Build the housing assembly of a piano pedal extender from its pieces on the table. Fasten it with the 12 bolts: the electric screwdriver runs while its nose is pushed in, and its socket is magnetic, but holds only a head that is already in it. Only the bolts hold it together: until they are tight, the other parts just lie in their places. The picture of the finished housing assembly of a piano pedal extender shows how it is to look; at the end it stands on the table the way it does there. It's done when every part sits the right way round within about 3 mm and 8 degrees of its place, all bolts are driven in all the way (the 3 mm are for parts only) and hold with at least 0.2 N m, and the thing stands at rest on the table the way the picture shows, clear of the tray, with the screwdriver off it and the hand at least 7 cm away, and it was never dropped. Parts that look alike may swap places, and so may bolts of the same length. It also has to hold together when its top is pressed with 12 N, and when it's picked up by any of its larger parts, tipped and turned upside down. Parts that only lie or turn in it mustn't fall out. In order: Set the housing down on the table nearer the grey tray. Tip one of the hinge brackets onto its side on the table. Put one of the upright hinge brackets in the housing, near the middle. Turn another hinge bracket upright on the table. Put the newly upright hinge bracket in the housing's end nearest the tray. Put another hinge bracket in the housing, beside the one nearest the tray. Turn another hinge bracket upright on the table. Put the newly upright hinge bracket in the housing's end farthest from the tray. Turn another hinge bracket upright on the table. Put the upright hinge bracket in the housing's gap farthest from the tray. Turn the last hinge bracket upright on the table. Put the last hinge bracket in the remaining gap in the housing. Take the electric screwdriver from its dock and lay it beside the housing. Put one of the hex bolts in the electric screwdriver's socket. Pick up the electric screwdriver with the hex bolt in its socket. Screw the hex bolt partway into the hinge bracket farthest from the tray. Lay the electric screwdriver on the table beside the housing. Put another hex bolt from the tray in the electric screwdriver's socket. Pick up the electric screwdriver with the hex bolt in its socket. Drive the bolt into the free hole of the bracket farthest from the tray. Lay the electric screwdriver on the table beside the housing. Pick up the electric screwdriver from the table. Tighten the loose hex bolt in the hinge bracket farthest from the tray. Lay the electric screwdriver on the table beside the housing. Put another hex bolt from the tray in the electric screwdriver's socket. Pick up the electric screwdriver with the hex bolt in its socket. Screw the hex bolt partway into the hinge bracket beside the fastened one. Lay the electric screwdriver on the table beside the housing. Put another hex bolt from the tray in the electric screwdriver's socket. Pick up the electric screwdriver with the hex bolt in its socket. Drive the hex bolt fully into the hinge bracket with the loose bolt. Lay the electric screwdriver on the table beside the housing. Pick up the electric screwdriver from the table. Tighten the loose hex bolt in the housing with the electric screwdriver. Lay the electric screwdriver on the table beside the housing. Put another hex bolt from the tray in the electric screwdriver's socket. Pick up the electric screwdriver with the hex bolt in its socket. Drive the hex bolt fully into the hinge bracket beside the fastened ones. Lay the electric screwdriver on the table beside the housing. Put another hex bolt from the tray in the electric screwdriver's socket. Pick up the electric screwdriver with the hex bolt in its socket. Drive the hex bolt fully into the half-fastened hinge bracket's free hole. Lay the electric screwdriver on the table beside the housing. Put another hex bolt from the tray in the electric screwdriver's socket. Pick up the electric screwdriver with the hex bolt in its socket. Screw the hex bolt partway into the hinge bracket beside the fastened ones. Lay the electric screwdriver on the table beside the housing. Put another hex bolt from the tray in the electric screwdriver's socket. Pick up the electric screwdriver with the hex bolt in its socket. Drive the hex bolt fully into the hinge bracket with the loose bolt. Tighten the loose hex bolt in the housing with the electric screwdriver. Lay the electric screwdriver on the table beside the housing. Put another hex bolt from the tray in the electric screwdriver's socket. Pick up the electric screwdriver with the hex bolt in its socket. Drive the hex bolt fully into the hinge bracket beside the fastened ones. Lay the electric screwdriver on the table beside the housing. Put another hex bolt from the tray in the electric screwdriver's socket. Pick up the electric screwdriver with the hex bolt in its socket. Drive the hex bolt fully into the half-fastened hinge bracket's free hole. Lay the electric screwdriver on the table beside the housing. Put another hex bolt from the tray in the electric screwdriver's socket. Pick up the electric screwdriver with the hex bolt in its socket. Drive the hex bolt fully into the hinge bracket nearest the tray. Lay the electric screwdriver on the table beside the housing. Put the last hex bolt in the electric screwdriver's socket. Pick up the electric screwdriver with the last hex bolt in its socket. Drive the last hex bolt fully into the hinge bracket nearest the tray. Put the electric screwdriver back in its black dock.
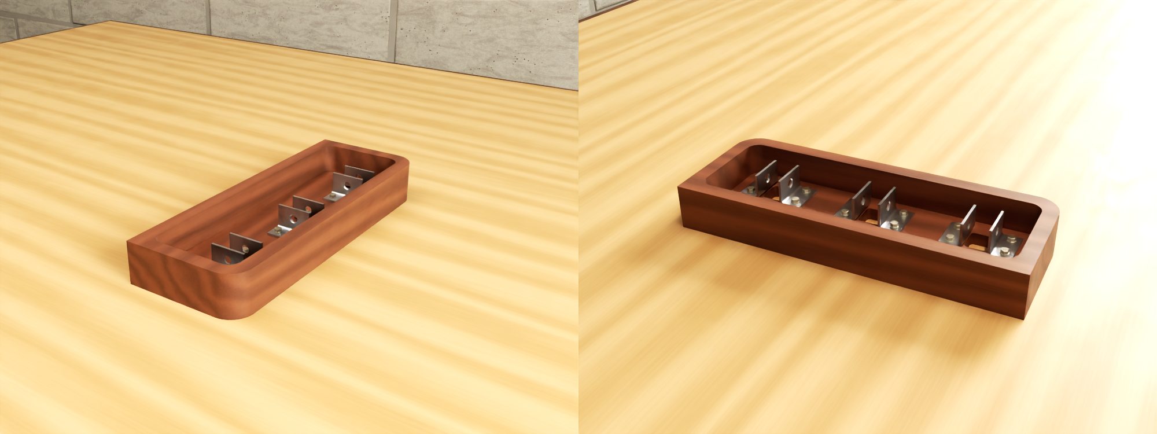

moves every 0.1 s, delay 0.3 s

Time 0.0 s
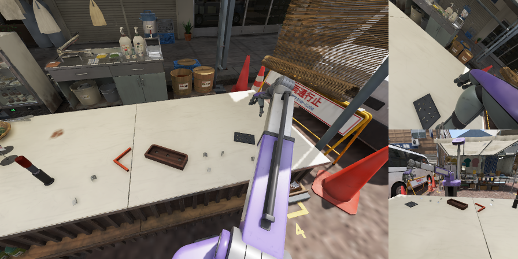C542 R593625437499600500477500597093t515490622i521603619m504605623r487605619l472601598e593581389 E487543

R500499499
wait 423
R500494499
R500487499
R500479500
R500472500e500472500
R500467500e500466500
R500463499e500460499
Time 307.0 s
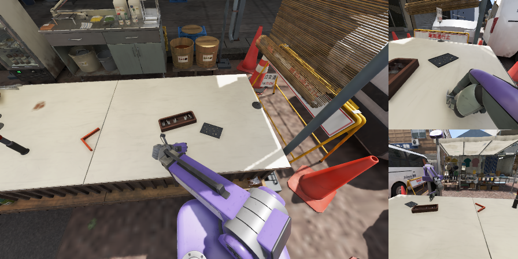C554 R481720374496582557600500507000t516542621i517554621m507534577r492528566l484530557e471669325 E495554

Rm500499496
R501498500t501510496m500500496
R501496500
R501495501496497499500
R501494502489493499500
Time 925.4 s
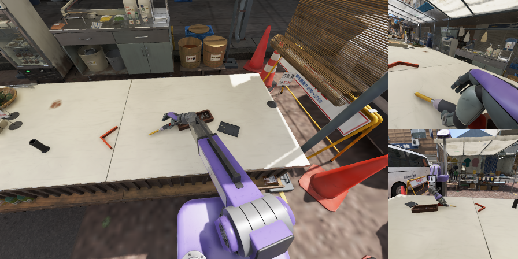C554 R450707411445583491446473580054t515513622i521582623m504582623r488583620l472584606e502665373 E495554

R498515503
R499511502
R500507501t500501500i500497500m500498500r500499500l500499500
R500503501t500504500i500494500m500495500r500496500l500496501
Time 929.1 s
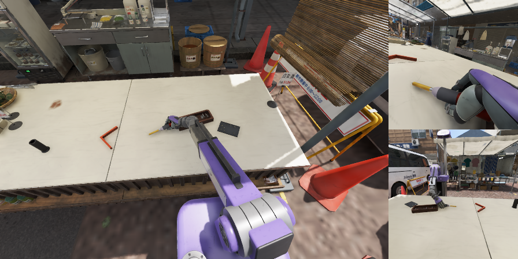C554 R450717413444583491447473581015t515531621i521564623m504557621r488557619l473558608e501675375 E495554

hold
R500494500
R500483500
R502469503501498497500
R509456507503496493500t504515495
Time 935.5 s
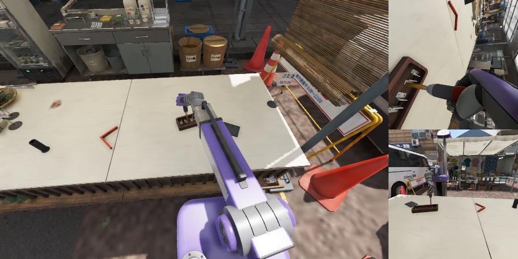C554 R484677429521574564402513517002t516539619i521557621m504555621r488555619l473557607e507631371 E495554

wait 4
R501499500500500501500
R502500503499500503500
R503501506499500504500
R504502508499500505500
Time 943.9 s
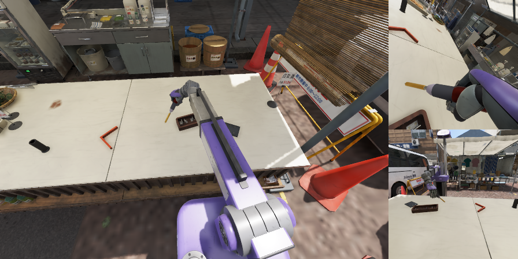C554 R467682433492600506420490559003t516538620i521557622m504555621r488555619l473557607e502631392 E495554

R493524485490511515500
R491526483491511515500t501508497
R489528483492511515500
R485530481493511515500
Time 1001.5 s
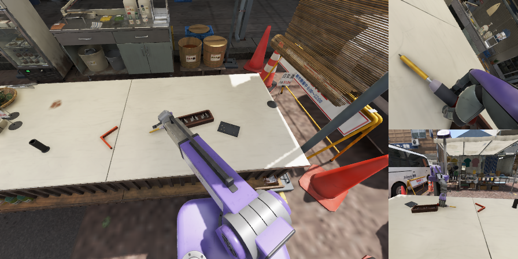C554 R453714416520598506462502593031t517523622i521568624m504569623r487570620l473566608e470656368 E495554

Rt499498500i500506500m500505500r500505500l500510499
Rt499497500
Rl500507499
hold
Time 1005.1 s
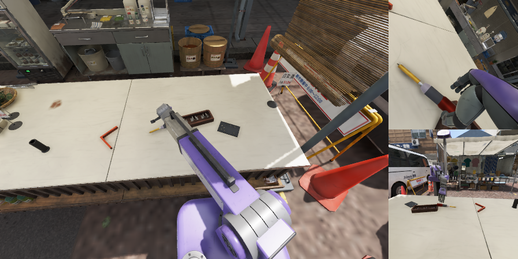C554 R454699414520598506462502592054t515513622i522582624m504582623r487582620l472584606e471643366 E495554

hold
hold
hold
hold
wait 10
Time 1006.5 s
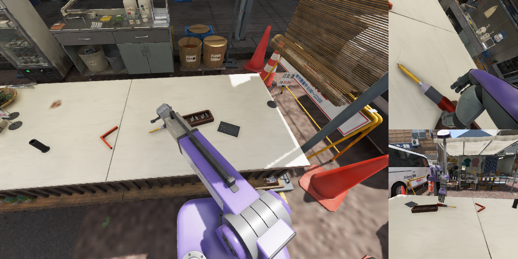C554 R454699414520598506462502592054t515513622i522582624m504582623r487582620l472584606e472643366 E495554

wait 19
R500500499500500501500
R499502499500498506500
R498504499500496512500
R499504499500494517500
R499504499500494518500
R500504499499494519500
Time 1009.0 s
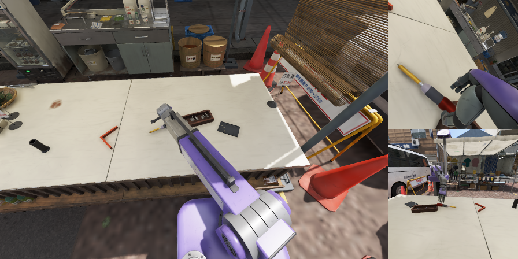C554 R454699414517598506461502592054t515513622i522582624m504582623r487582620l472584606e472644366 E495554

R501505500499495518500
R502505501498495518500
R503506501498495518500
R502506501498494519500
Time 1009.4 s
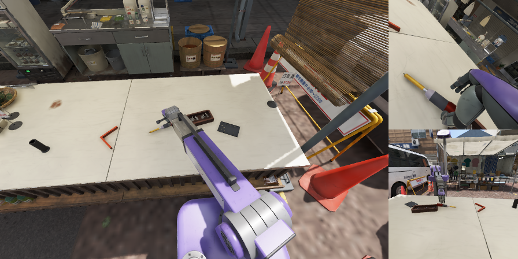C554 R452701414495600505455493589054t515513622i521582624m504582623r487582620l472584606e482647366 E495554

R501506501497494519500
R501506501497494518500
R501506501497495518500
R500507501497495517500
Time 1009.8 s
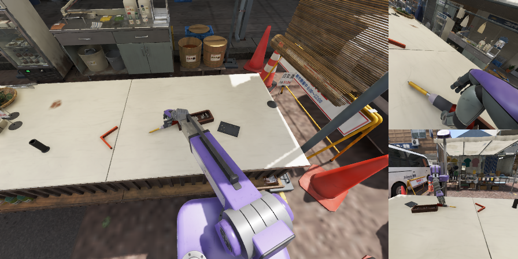C554 R451703414472596502451484586054t515513622i521582624m504582623r487582620l472584606e491653368 E495554

R499506501497495515500
R499504501498497510500
hold
hold
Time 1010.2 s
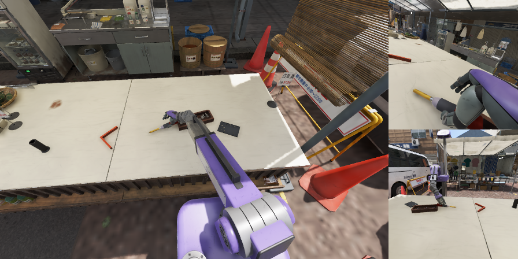C554 R450706414451587496450476583054t515513622i521582624m504582623r487582620l472584606e499662372 E495554

hold
hold
hold
hold
hold
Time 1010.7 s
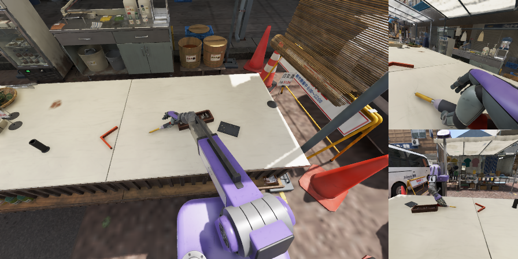C554 R450707415444582493450473582054t515513622i521582624m504582623r487582620l472584606e501666375 E495554

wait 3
R501499499
R503505499500500499500
R505512499500501498500
R504517501
R501519502
R498517504
R498515504
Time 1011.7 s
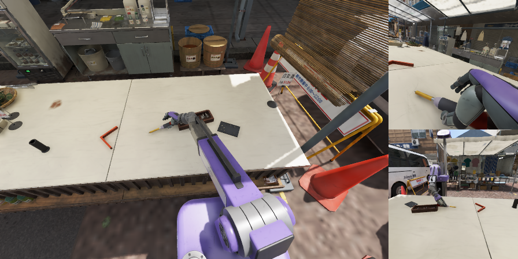C554 R450709415445583493450473582054t515513622i521582624m504582623r487582620l472584606e501667374 E495554

R499511503
R500507501t500502500i500504500m500498500r500499500l500499500
R500503500t500506500i500501500m500495500r500495500l500495501
Ri499497500l500496501
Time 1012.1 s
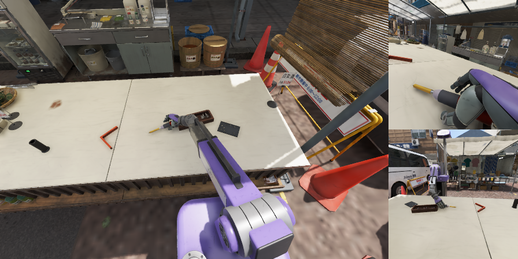C554 R450716416445583493450474583054t515513622i521582624m504582623r487582620l472584606e501673376 E495554

Rt500504500i499492500m500496500r500495500l500499500
Rt500501500l500498500
hold
Ri500503500
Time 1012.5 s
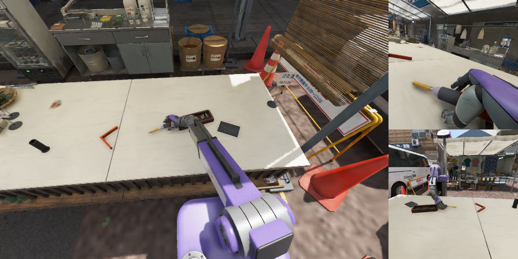C554 R450718416445583494450474583048t515517622i521583624m504578623r487579620l472580607e500675376 E495554

Ri500501500
Ri500492500m500498500r500499500l500499501
Rt500505499i500487499m500497500r500495500l500495501
Rt501512497i500486498m500494499r500494500l500494501
Rt501516496i500490498m500493499
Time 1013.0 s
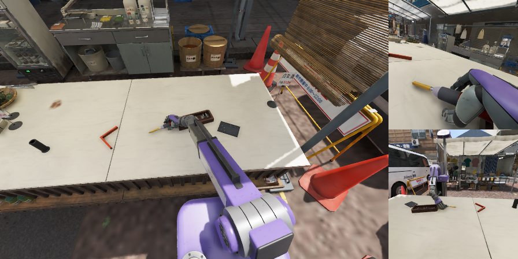C554 R450718416445584494450474583044t515519622i521579623m504576623r487576620l472578607e500675376 E495554

Rl500498500
Rm500496499
Ri500495500r500492500l500492500
Rt501505499i500494500
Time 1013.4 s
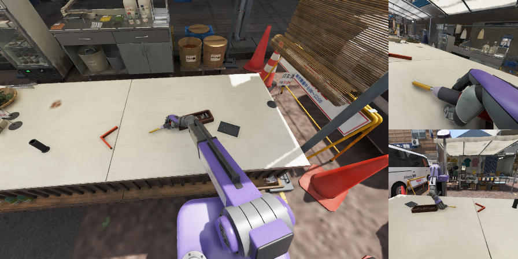C554 R450718416445584494450474583024t516528620i521564622m504571622r487571620l472573608e500675376 E495554

Rt501507499i500492499m500498500r500493500l500493500
Rt501508498i500491498m500497500r500495500l500495500
Rt501509498m500496500r500496500
Ri500491498l500497500
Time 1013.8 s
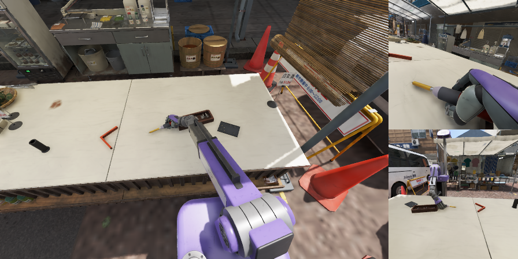C554 R450718416445584494450474583019t515531620i521563623m504567621r487565620l472567608e500675376 E495554

Rt501509498r500498500l500498500
Rt501510497i499490498m500498500r500498500l500498500
Rt501511497i499489497m500498500r500498500l500498500
Rm500498500r500498500l500498500
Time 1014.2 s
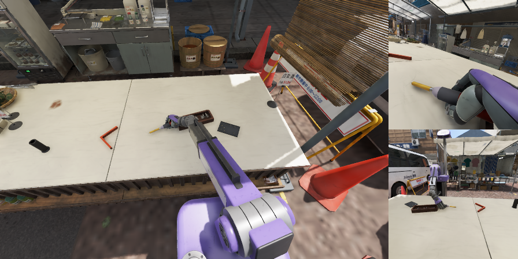C554 R450718416445583494450474583016t515531620i521562623m504563621r487560620l472562608e500675376 E495554

hold
hold
hold
hold
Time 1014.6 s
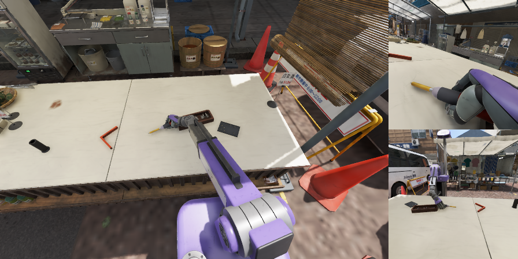C554 R449718416445583494450474583015t515531621i521561622m505561621r487557620l472559608e500675376 E495554

hold
hold
hold
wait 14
Rt502512496m500499500r500499500l500499500
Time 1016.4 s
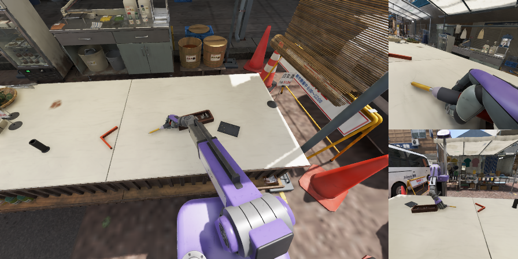C554 R449718416445583494450474583014t514531621i521561622m505561621r487557620l472559608e500675376 E495554

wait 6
R501490499
R501478500500499500500
R505463505501497496500
R510453511503495492500
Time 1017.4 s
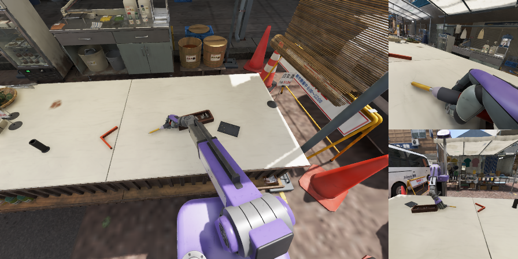C554 R450718416445584494450474583014t515532621i521561622m505560621r487556620l472558608e500675376 E495554

R516450516505492487500
R519453516507491485500
R520462516508490484500
R518467516509490484500
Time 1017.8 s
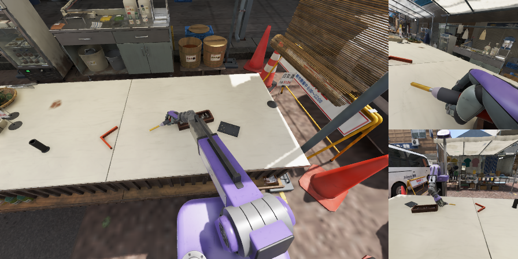C554 R451707418450586493446475581014t514532621i521560622m505560621r487556620l472558608e501664378 E495554

R516472515509490484500t503512496
R513473512509490484500
R511475510510490484500
R510477508510490485500
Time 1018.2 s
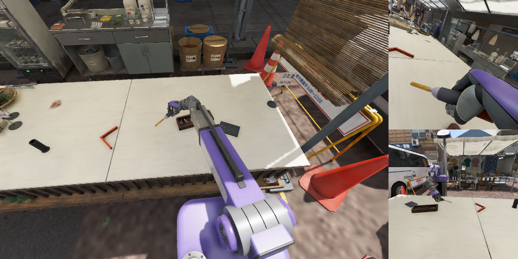C554 R458693425469595497432480571014t514532621i521560622m505560621r487556620l472558608e502646385 E495554

R509480506511490485500
R508482504511490485500
R508483502512490486500
R508484501513490487500
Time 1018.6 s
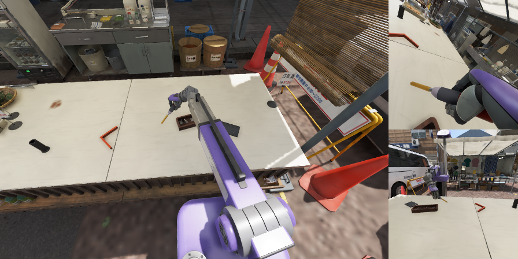C554 R463684429489599507420487559014t514532621i521560622m505560621r487556620l472558608e500635388 E495554

R509485500513490487500
R509486498513490487500
R511489496514490488500
R513491495514490488500
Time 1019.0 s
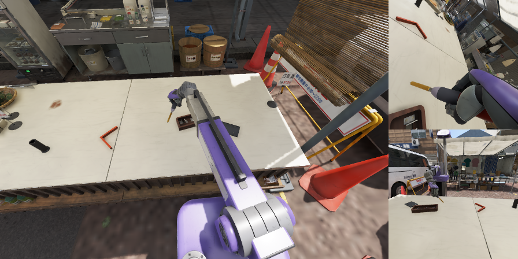C554 R467679431505597522411495546013t514532621i521560622m505560621r487556620l472558608e498628386 E495554

R516494494515490488500
R519496494515490489500
R523499495514490490500
R526502497513491491500
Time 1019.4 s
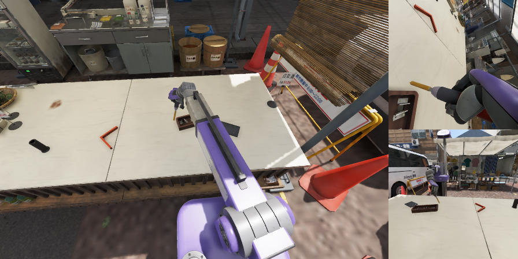C554 R471675431517590541406502534013t515532621i521560622m505560621r487556620l472558608e498626381 E495554

R523506498510493493500
R517510498506496496500
R510509498503498498500
Ri500490497
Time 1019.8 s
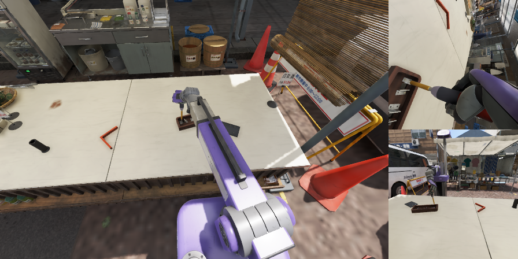C554 R479674431522578559403510522013t515532621i521560622m505560621r487556620l472558608e503628373 E495554

hold
hold
hold
Ri499491498
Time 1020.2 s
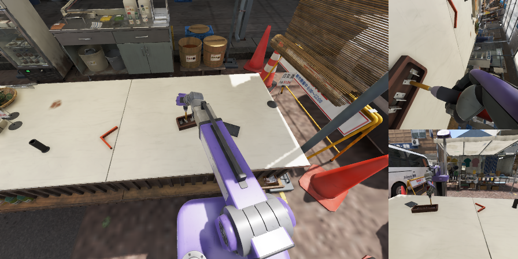C554 R483678431522573565403512519012t515532621i521560622m505560621r487556620l472558608e506632371 E495554

hold
hold
hold
hold
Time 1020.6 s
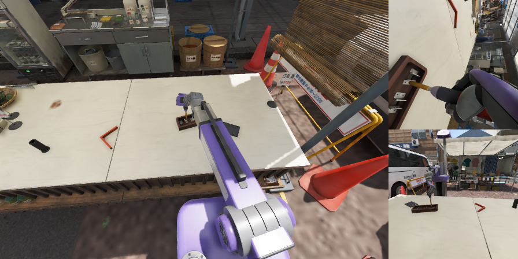C554 R483677431522573565403513519012t515532621i521559622m505560621r487556620l472558608e506632371 E495554

hold
hold
hold
hold
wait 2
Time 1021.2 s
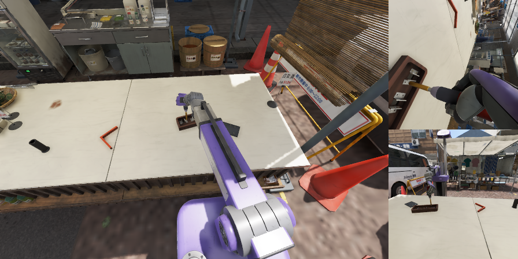C554 R483677431522573565403513519013t515532621i521560622m505560621r487556620l472558608e506632371 E495554

Rt501512496
hold
hold
hold
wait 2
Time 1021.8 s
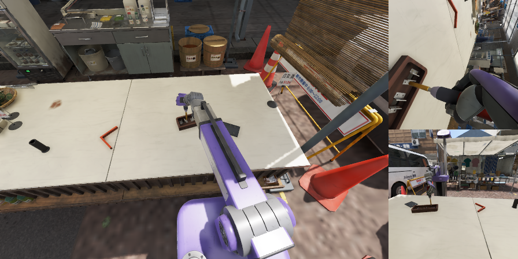C554 R483677431522573565403513519013t515532621i521559622m505560621r487556620l472558608e506632371 E495554

hold
hold
hold
hold
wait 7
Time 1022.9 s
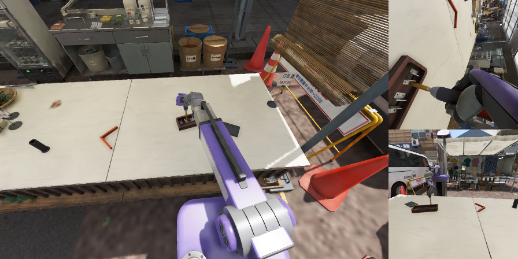C554 R483677431522573565403513519013t515532621i521559622m505560621r487556620l472558608e506632371 E495554

hold
hold
hold
hold
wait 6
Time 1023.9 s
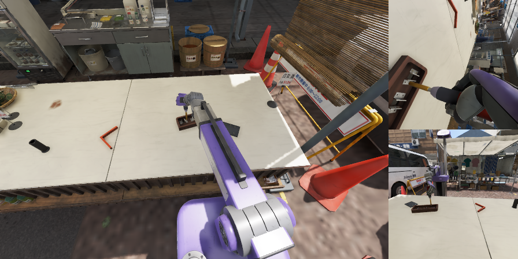C554 R483677431522573565403513519013t515532621i521559622m505560621r487556620l472558608e506632371 E495554

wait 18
Rt501512496
hold
hold
hold
hold
R501499499501500501500
R502502499503500502500
R503505499505500502500
R503510499
